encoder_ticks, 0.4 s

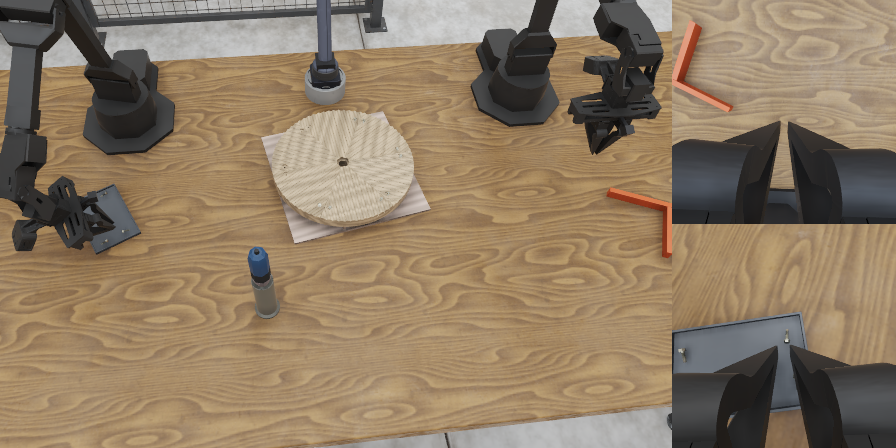R joints -15 15 113 23 73 42, 381 -476 800, -19 44 -88, 93 37 -2, 10. L joints 0 -7 103 0 78 0, 400 469 957, 10 0 -100, -1 -100 -1, 6. Camera 1031 -111 1744, -54 8 -84, 11 99 2
1879,2219,3329,2311,2873,2531,10,2052,1968,3225,2044,2936,2046,6

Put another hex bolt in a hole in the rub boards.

1862,2236,3320,2342,2889,2511,10,2052,1968,3225,2044,2936,2046,6
